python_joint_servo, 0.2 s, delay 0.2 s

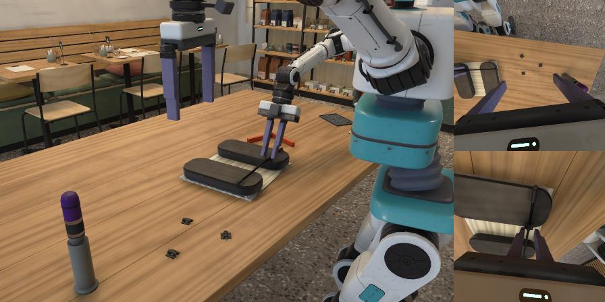R joints 79 43 -102 114 79 -51 -12, 394 -56 68, 4 42 -91, -99 11 0, 25. L joints -28 125 37 99 121 -89 29, 423 359 341, 0 0 -100, 0 100 0, 128. Torso joints 368. Base. Camera 25 1003 565, 41 -82 -40, -90 -44 0
right.servo_j([1.377, 0.745, -1.785, 1.994, 1.382, -0.895, -0.207])
right.gripper.move(0.025)
left.servo_j([-0.484, 2.187, 0.654, 1.732, 2.113, -1.561, 0.499])
left.gripper.move(0.128)
torso.move(0.368)
base.move(0.000, 0.000, 0.000)

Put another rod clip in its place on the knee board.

right.servo_j([1.471, 0.871, -1.770, 2.062, 1.465, -0.989, -0.212])
right.gripper.move(0.021)
left.servo_j([-0.484, 2.187, 0.654, 1.733, 2.113, -1.560, 0.500])
